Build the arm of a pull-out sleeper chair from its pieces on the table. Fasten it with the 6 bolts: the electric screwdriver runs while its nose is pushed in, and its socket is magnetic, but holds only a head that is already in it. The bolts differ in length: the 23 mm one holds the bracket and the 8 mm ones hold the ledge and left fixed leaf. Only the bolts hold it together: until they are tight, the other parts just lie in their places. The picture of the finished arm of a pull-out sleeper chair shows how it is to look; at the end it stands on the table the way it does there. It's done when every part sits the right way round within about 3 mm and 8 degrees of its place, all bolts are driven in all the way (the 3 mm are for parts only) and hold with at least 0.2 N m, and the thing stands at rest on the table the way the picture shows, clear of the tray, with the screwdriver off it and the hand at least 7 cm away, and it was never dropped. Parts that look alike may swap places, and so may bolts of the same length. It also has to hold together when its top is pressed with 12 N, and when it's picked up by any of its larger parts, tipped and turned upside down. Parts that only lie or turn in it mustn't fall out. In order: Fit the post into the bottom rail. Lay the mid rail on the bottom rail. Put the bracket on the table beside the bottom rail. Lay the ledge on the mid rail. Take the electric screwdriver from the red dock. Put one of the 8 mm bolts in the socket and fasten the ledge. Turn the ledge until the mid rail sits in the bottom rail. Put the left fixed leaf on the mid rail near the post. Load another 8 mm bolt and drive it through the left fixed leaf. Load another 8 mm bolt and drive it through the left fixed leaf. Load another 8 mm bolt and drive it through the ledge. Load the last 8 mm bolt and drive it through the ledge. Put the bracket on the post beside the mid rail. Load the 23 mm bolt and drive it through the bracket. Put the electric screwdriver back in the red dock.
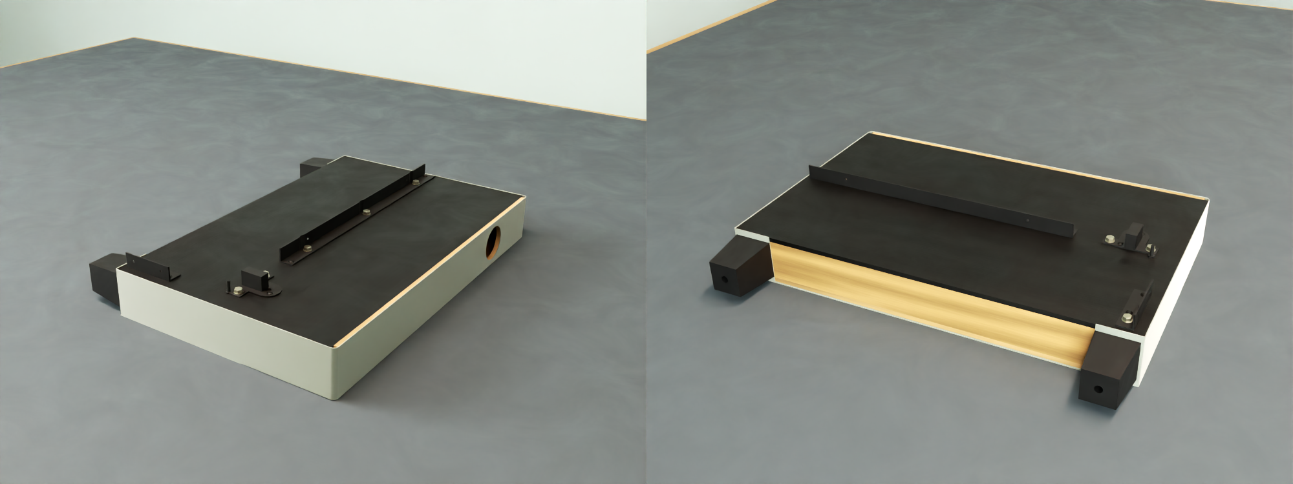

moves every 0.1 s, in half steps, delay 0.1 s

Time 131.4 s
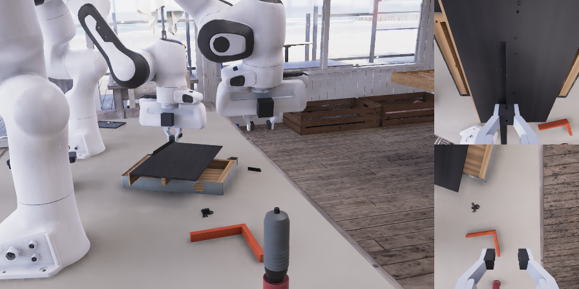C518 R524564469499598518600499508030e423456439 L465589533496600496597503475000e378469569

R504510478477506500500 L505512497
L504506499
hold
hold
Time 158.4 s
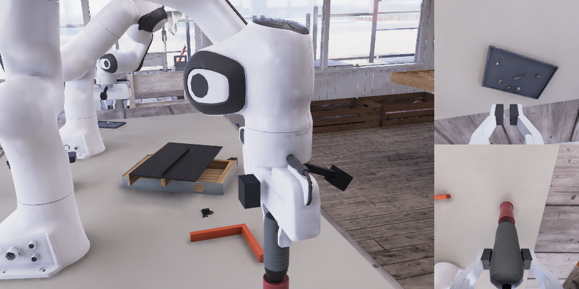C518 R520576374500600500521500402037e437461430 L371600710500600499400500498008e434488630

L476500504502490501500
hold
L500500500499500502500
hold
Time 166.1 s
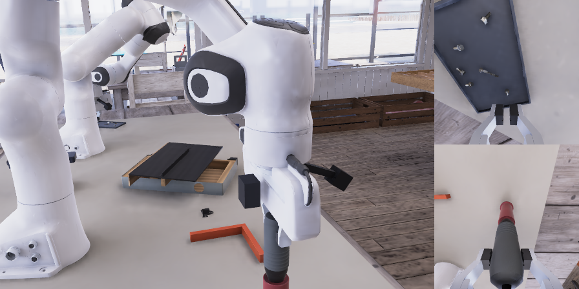C518 R520576374500600500521500402037e437461430 L354615710500600500446499416008e433499651

L498510499
L500510500
L502510501
L500508500
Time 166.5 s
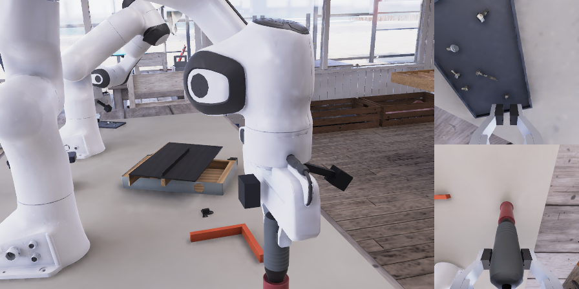C518 R520576374500600500521500402037e437461430 L354617710500600499446499416008e433501652

L500508500
L500506500
L500504500
L499504502
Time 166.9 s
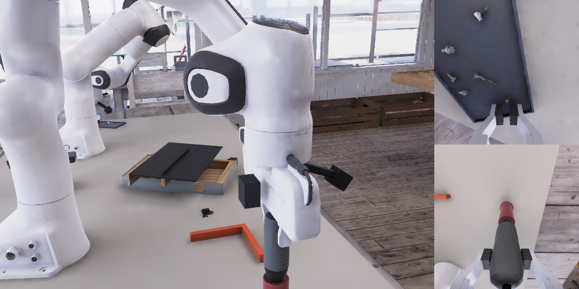C518 R520576374500600500521500402037e437461430 L354618710500600499446499416008e433502653

hold
L500502500
hold
L499502498
hold
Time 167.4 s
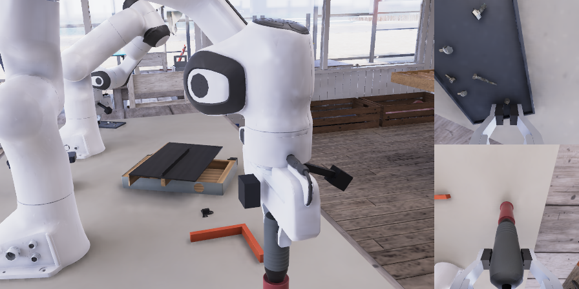C518 R520576374500600500521500402037e437461430 L353619710500600500446499416008e433502654

L500502500
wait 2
L500502500
hold
L500502500
hold
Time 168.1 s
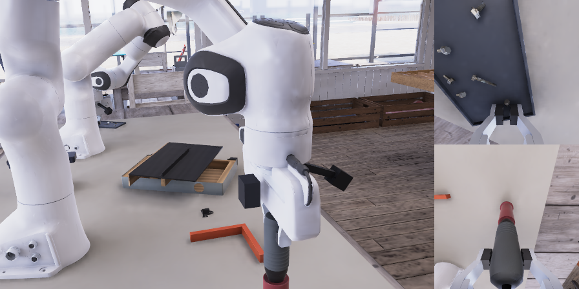C518 R520576374500600500521500402037e437461430 L353620710500600500446500416008e433502654

L500502500
L500504500
hold
L500500500
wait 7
L500498500
hold
hold
L500500500500500500503
L500500500500500500503
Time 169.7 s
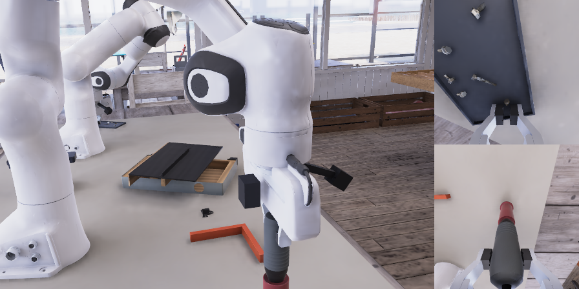C518 R520576374500600500521500402037e437461430 L353619710500600500446499416008e433502654

L500500500500500500497
hold
hold
hold
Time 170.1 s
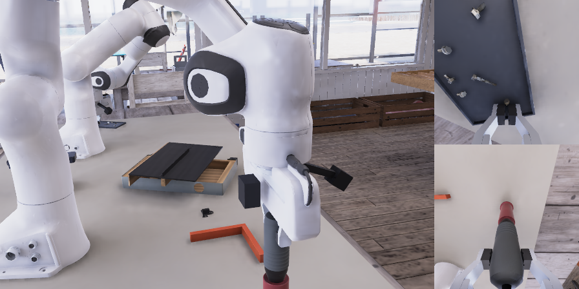C518 R520576374500600500521500402037e437461430 L353619710500600500446499416004e433502654

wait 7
L502500499
hold
L504500499
L504500499
hold
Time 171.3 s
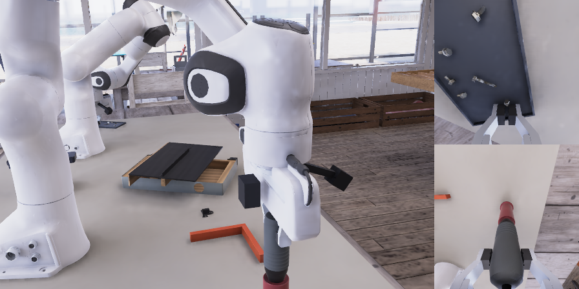C518 R520576374500600500521500402037e437461430 L354619710500600500446499416004e433502653

hold
L500500500500500500497
hold
hold
